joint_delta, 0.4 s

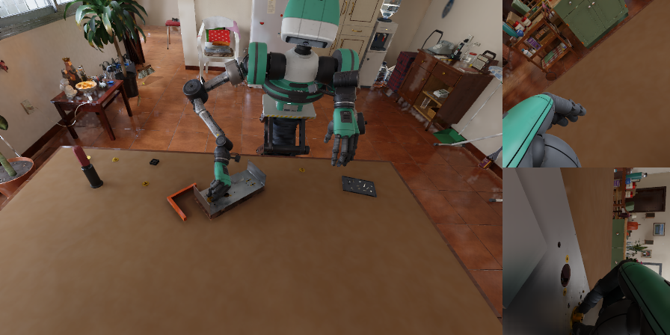R joints 28 66 -42 108 8 -42 13, 562 -366 804, 44 -56 -70, 81 58 5, 4, tips 13 33 125, 16 59 126, 7 44 68, -10 42 61, -22 41 55. L joints 67 2 -30 96 13 -114 33, 566 35 1066, 0 0 -100, -100 0 0, 96, tips 15 12 123, 21 -106 124, 4 -106 125, -13 -107 122, -28 -104 102. Torso joints 230. Base. Camera 1153 -268 1515, -74 6 -68, 1 100 7

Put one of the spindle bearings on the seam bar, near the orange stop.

R500500500500500500500503t501498500i499502500m500500502r500499502l500499502
